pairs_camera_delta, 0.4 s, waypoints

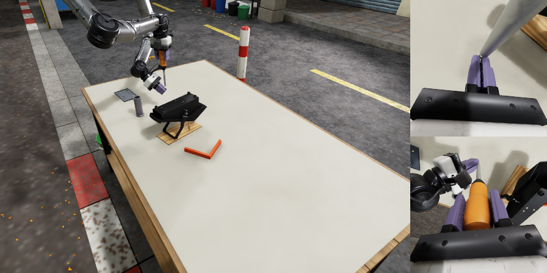R -219 -409 1334, 0 79 61, 95 18 -24, 37. L -237 -257 1457, 72 64 25, -26 59 -77, 2. Base. Camera 788, 0 -80 -61

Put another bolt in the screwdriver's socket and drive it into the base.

R: position x=+0 y=-1 z=-1 grip=-37 | L: position x=-1 y=-11 z=-8 rotation rx=+0.1 ry=+1.6 rz=+0.8 grip=-1
